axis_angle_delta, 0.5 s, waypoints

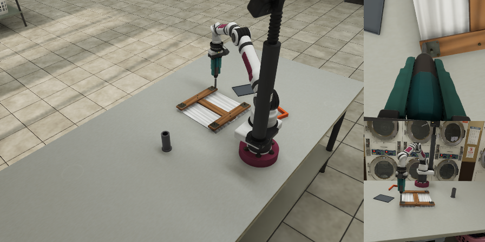R 453 -272 135, 0 0 -100, 36 93 0, 27. Camera -442 906 975, 55 -55 -62, -73 -68 -5

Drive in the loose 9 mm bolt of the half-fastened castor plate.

position: 0.0 -0.2 0.3; rotation: 0.94 -0.34 0.00 0.7; gripper: 0.0
